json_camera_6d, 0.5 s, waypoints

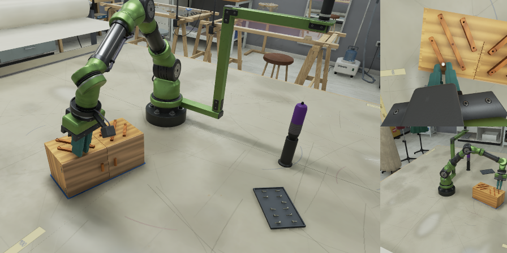R -290 59 760, -31 74 59, 46 -43 78, 12. Camera 1348, 6 -86 -51
{"arm": {"position": [-0.290, 0.059, 0.760], "rotation": [-0.832, -0.514, 0.208, 0.458, -0.426, 0.780], "gripper": 0.012}}

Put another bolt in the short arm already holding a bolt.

{"arm": {"position": [-0.247, 0.033, 0.733], "rotation": [-0.867, -0.443, 0.228, 0.430, -0.433, 0.792], "gripper": 0.017}}
